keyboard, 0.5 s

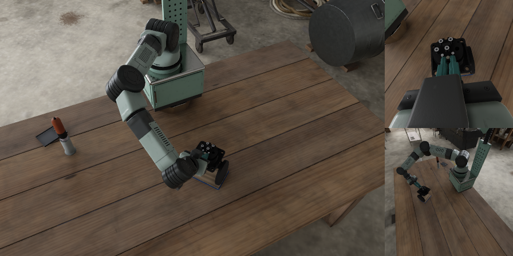R 58 950 649, 40 60 69, 87 -1 -49, 8. Camera 1113, 1 77 64, 100 -2 0

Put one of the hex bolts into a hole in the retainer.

> d1 f1 z15
